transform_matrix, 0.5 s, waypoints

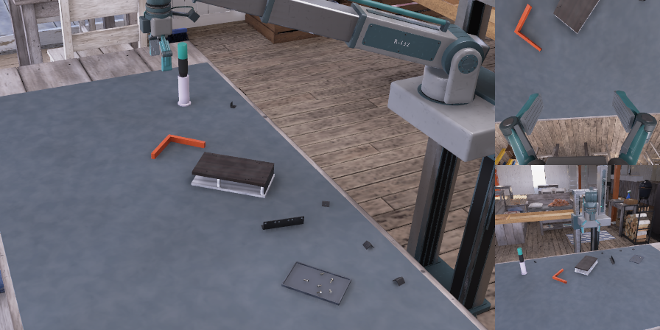R 820 -251 405, 1 0 -100, 5 100 0, 96. Base. Camera 1319 1272 1097, -38 -76 -54, -90 44 2
matrix: -0.999 0.045 0.010 0.820 0.045 0.999 0.002 -0.251 -0.010 0.003 -1.000 0.405; gripper: 0.096
base: 0.000 0.000 0.000

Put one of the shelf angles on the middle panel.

matrix: -0.985 0.174 0.015 0.671 0.174 0.985 0.001 -0.228 -0.014 0.004 -1.000 0.274
